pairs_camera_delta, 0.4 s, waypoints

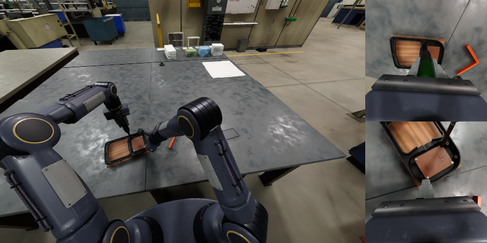R -219 152 745, -55 46 70, 6 -81 58, 0. L -336 15 696, 1 69 72, 92 -29 27, 30. Base. Head -9 46. Camera 685, 0 -69 -72

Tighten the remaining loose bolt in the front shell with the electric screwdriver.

R: position x=+0 y=+3 z=+3 rotation rx=-0.1 ry=+0.2 rz=-0.3 | L: position x=+1 y=-12 z=-10 rotation rx=-0.2 ry=+0.1 rz=-0.1 grip=-30 | base forward=+0 left=+0 turn_left=+0.0
